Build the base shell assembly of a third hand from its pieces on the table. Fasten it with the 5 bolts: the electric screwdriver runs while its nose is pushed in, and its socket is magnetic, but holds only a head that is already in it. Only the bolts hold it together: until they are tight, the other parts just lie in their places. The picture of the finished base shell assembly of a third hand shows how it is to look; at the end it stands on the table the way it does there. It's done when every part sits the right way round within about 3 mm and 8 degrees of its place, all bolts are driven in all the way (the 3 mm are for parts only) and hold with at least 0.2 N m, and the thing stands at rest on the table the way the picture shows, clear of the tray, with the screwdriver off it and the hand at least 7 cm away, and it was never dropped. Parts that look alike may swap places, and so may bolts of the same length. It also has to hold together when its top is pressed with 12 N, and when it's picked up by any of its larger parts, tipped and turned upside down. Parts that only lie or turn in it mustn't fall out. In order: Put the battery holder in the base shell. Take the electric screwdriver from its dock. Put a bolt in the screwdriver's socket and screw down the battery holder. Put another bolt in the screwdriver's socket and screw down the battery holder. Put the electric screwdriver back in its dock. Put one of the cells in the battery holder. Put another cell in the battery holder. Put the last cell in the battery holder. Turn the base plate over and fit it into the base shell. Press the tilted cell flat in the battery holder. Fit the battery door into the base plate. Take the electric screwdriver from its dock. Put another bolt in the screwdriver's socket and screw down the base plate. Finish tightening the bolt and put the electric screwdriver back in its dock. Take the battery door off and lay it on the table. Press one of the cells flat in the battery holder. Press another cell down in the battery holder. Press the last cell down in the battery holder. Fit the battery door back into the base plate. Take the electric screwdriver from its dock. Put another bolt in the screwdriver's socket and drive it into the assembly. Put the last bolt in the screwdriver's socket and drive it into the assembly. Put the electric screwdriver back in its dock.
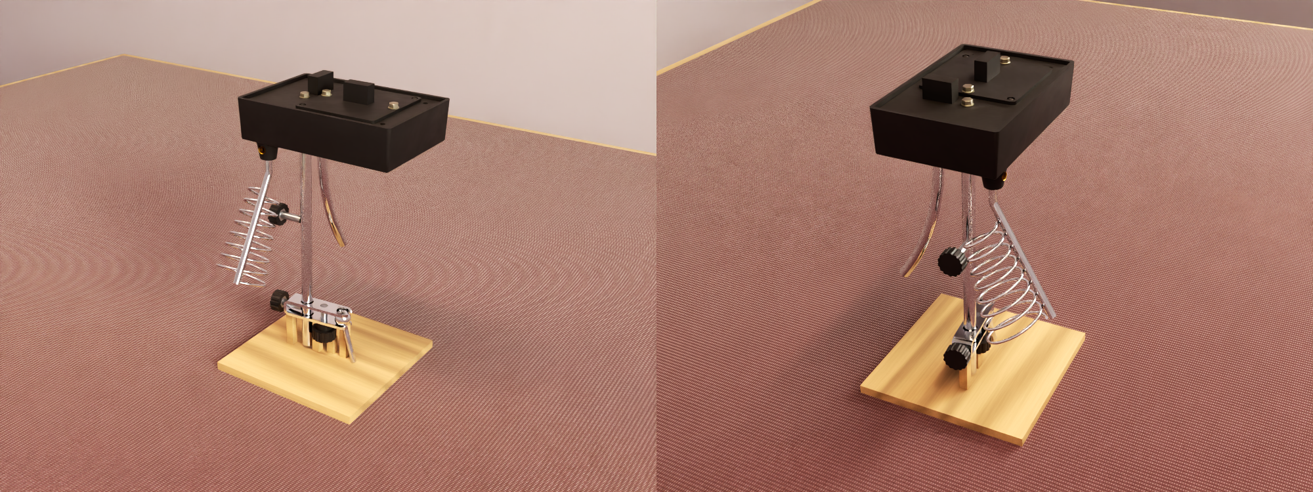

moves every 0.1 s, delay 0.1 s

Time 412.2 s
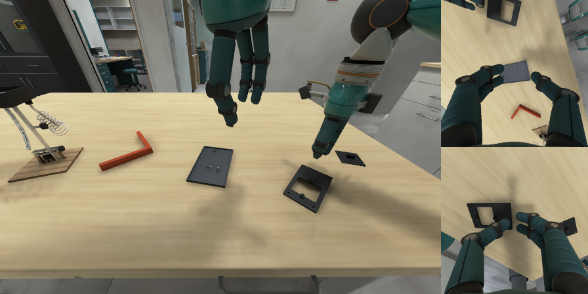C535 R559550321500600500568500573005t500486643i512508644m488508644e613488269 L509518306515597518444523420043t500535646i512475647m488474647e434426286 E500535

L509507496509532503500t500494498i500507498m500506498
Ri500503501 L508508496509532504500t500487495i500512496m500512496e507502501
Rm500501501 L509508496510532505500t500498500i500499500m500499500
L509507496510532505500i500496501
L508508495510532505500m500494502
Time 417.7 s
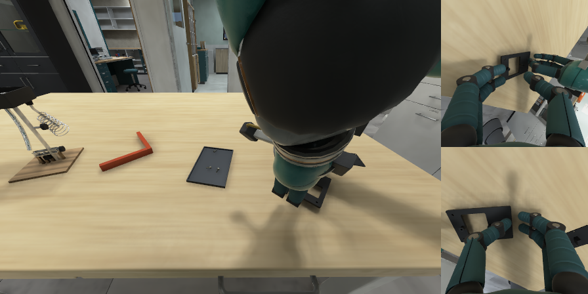C535 R559561320500600500568500574011t500486645i512514646m488514647e612493268 L536547298542578545554438557030t500524646i512477646m488477647e478435280 E500535

R503506503e499499502
R502504502t500497501
hold
Rt500496501
Rt500495502
hold
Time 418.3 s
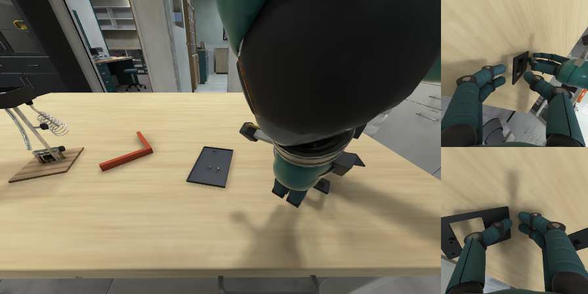C535 R561564322500600500568500574010t500487644i512514646m488514647e611493268 L536547298542579545554438557030t500524646i512477646m488477647e478435281 E500535

Rt500495502
Rt500494502
hold
hold
Rt500494503
Rt500493503
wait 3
Rt500493503
hold
Rt500492503
L502503502
Rt500492502 L506509506
L509515509499500500500
L510517510
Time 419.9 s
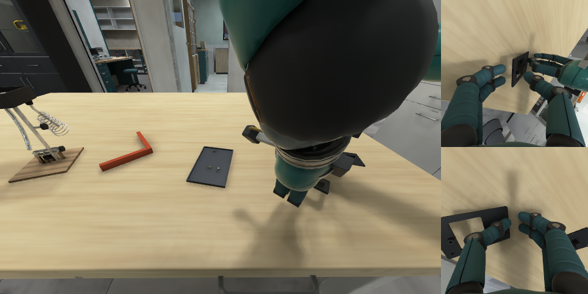C535 R561563322500600500568500574012t500486645i512514646m488514647e611493268 L538550300542579545554438557030t500524646i512477646m488477647e479437281 E500535

Rt500492502 L509515510
L507512507500501501500
L505508505
Rt500492503 L502504502500500500500
hold
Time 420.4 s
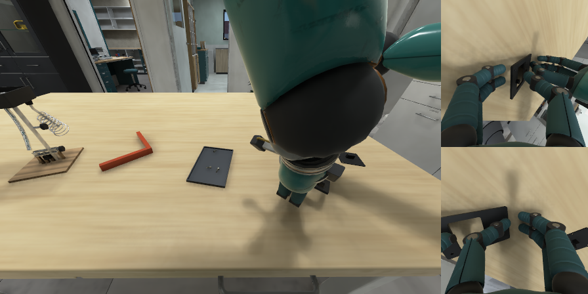C535 R561564322500600500568500574012t500485645i512514646m488514647e611493268 L542557304542579544555439557030t500524646i512477646m488477647e482444281 E500535

hold
hold
Lt500494500i500504500m500505500
hold
Lt500494500i500504500m500505500
Lt500494500i500504500m500505500
